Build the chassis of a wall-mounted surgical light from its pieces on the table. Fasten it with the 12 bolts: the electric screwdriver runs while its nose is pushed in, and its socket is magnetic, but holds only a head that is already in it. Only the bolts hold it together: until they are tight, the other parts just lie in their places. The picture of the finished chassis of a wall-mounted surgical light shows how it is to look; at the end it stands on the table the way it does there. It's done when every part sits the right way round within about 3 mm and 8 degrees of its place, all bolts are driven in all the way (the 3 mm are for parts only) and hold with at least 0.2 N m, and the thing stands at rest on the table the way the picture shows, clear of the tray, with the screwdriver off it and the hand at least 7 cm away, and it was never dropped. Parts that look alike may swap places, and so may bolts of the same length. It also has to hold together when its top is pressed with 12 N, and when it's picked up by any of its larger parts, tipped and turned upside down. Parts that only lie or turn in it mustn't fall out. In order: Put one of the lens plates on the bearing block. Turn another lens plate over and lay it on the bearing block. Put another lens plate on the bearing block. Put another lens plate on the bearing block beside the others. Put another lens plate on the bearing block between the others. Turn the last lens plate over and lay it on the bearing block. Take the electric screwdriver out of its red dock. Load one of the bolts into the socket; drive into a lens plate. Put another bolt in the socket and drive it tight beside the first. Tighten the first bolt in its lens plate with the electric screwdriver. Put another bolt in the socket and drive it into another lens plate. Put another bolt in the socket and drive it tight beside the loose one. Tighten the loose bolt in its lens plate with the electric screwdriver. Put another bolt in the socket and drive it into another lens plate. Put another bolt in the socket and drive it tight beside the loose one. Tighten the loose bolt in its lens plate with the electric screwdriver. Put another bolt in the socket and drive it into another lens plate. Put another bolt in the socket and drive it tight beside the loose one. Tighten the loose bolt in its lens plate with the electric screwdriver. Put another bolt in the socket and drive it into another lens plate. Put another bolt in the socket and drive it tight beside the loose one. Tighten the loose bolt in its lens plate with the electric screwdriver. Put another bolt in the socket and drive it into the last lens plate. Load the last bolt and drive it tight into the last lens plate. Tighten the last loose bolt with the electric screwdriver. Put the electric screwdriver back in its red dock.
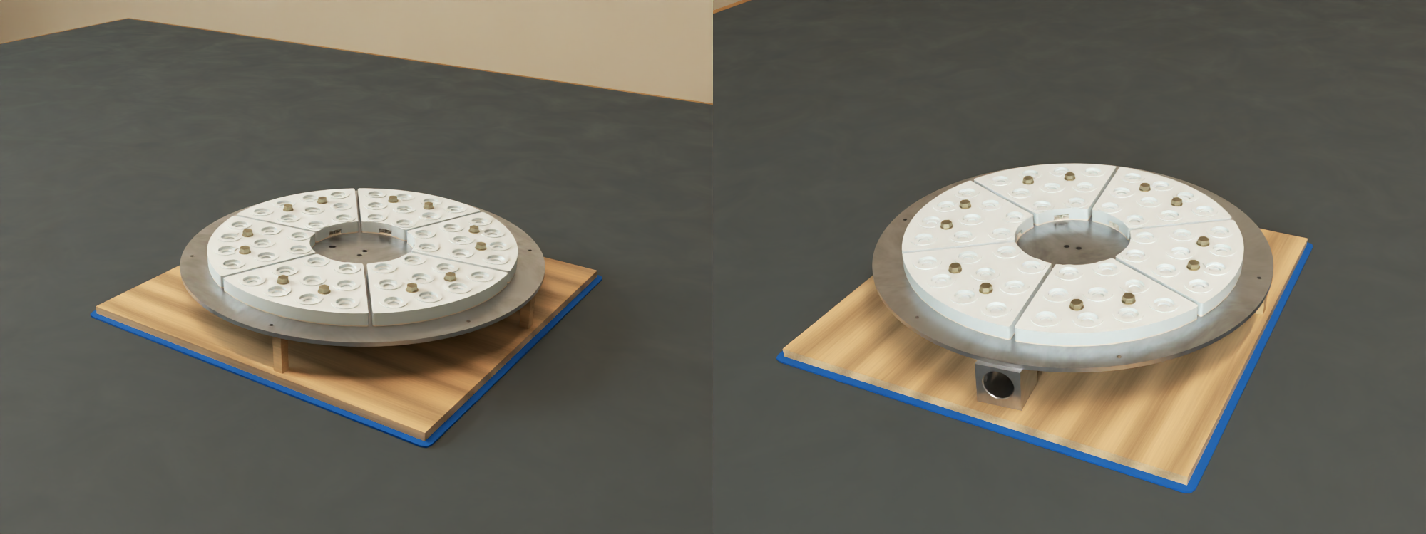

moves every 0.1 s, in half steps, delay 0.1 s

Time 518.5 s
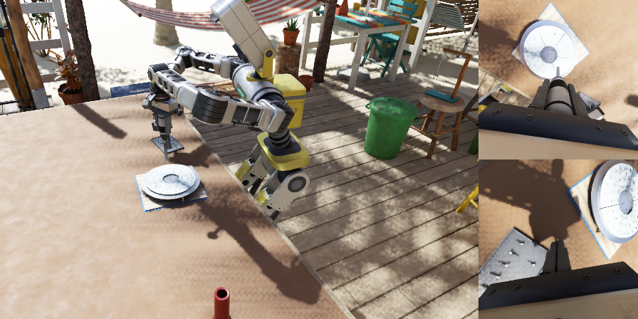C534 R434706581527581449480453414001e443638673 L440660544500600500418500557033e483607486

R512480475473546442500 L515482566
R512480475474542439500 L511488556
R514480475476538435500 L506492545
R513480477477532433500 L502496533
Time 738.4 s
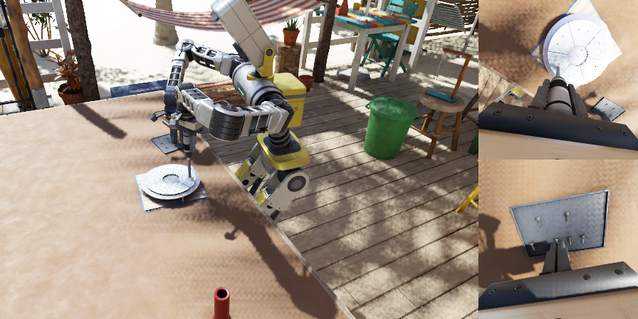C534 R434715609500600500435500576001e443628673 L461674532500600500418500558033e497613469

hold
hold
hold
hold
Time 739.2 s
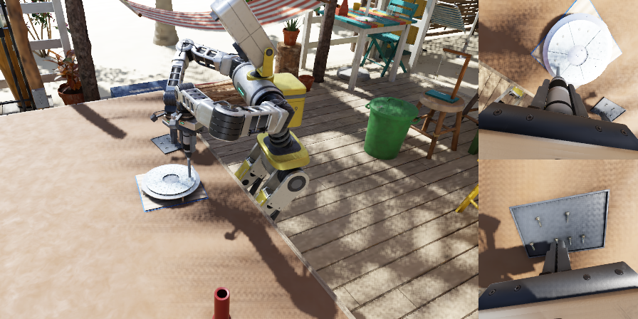C534 R434715609500600500435500576001e443628673 L461674532500600500418500558033e497613469

hold
hold
hold
hold
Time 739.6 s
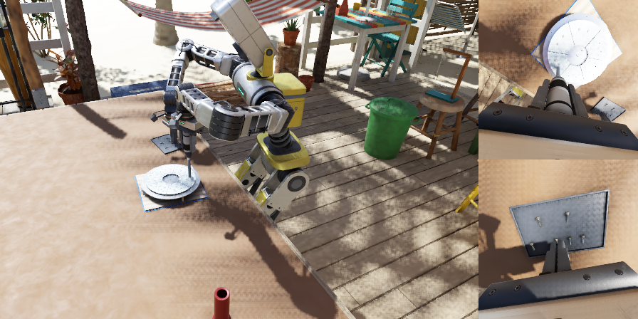C534 R434715609500600500435500576001e443628673 L461674532500600500418500558033e497613469

hold
hold
hold
hold
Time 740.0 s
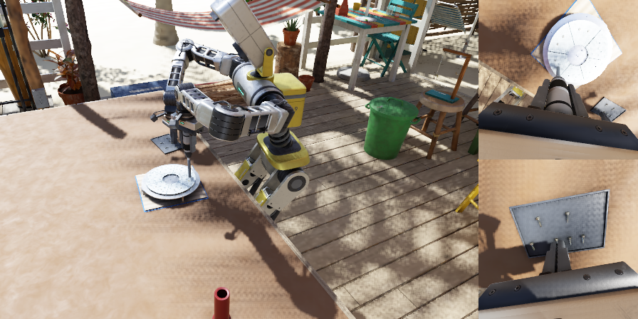C534 R434715609500600500435500576001e443628673 L461674532500600500418500558033e497613469

hold
hold
hold
hold
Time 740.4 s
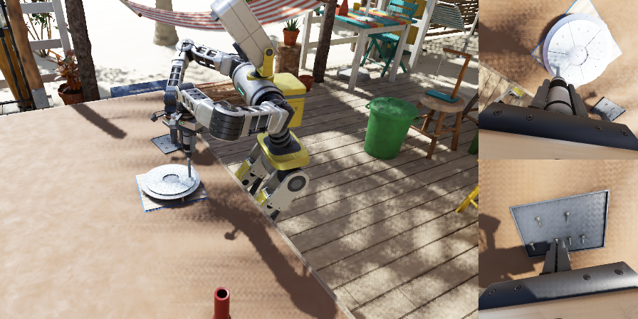C534 R434715609500600500435500576001e443628673 L461674532500600500418500558033e497613469

hold
hold
hold
hold
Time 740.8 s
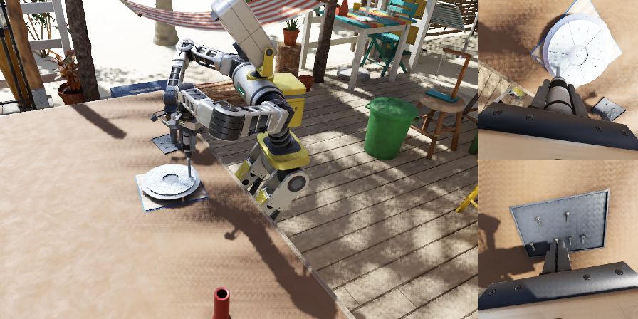C534 R434715609500600500435500576001e443628673 L461674532500600500418500558033e497613469

hold
hold
hold
hold
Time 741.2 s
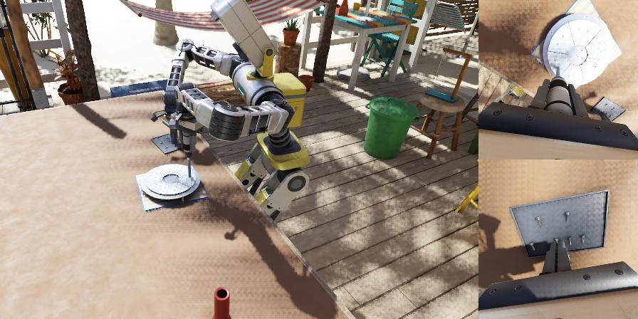C534 R434715609500600500435500576001e443628673 L461674532500600500418500558033e497613469

hold
hold
hold
hold
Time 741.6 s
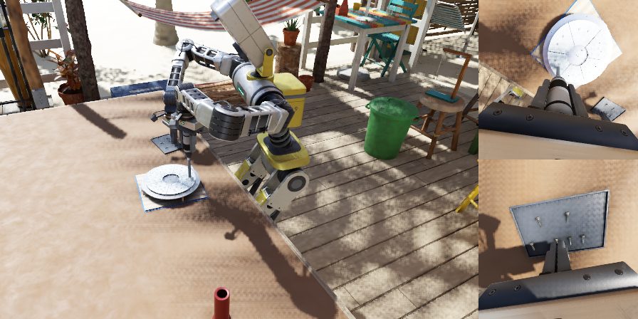C534 R434715609500600500435500576001e443628673 L461674532500600500418500558033e497613469

hold
hold
hold
hold
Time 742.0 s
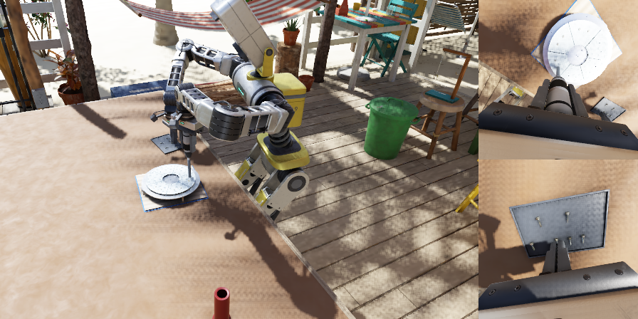C534 R434715609500600500435500576001e443628673 L461674532500600500418500558033e497613469

hold
hold
hold
hold
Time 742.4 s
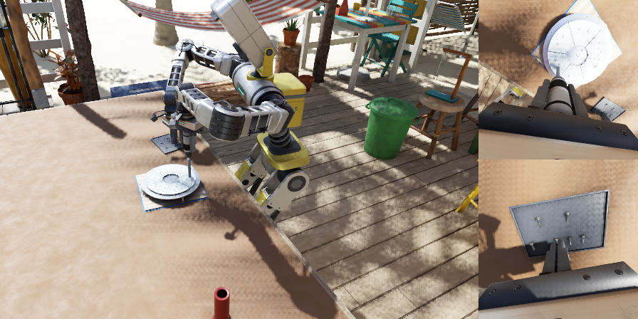C534 R434715609500600500435500576001e443628673 L461674532500600500418500558033e497613469

hold
hold
hold
hold
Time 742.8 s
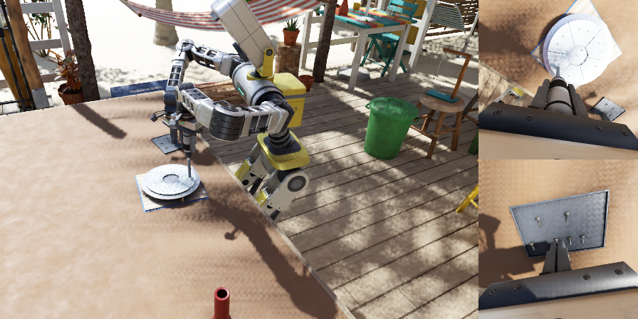C534 R434715609500600500435500576001e443628673 L461674532500600500418500558033e497613469

hold
hold
hold
hold
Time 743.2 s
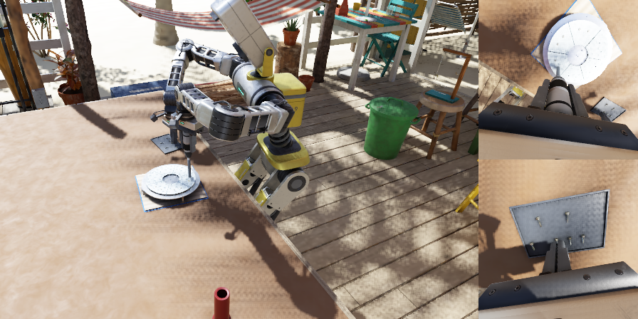C534 R434715609500600500435500576001e443628673 L461674532500600500418500558033e497613469

R500498500 L500500500
R501494498498498499500 L500502500
R500488494494494498500 L500506500e500496500
R501484485487488495500 L500508500
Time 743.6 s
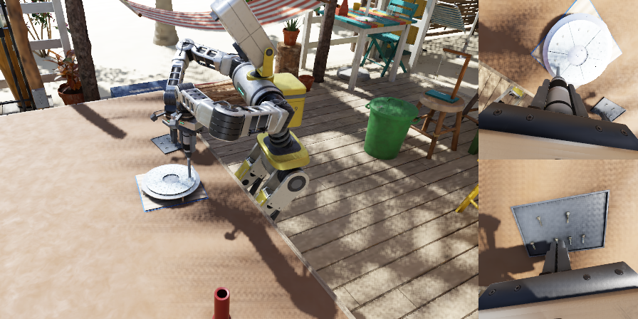C534 R434714608500600498433502574001e444628674 L461675532500600500418500557033e497613469

R502482477479482494500 L500510500
R506482468469474492500
R507482460461466491500
R505480453451460494500
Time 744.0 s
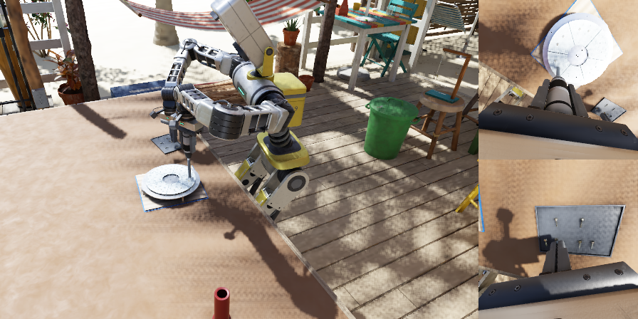C534 R435710601509597477421521558001e447630679 L461675532500600500418500558033e496613470

R508480447444456495500
R507480443439454498500 L500508500
R505480442435454503500
R504478446431458508500
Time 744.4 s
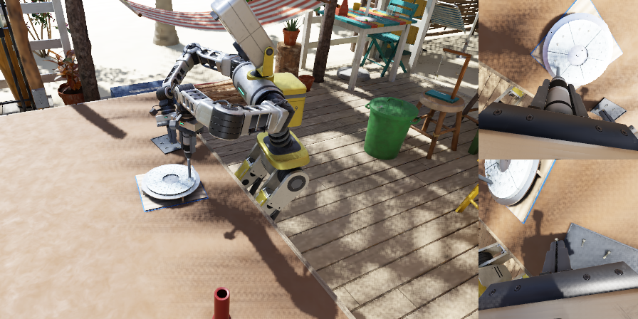C534 R437705589524578442409538514001e451638683 L461675532500600500418500558033e496613470

R506476446429464511500
R506476446430468514500
R506476446431472516500
R508478447435480518500 L500508500
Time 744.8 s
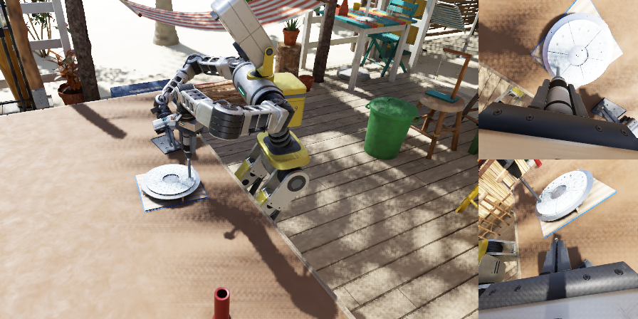C534 R438700577536543417407526473001e452652682 L461675532500600500418500558033e496613470

R511480450444486517500
R511484455456488513500e496548471
R511488459467492509500
R510492463478496507500 L500508500
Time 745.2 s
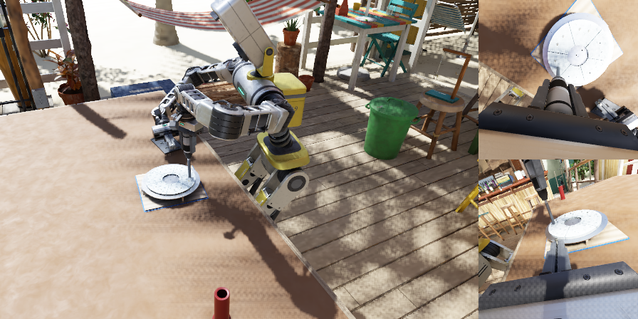C534 R440696567541516410409504459001e452664676 L461675532500600500418500558033e496613470

R511498472490498505500
R508500479495500502500
R506500485
R503500493
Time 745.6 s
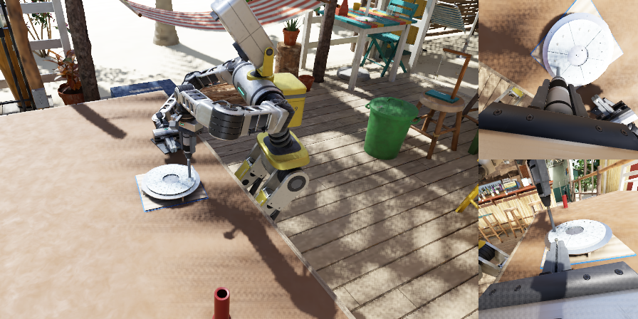C534 R442696562541512410409500459001e451667673 L461676532500600500418500557033e496613470

hold
hold
R500500500 L500508500
hold
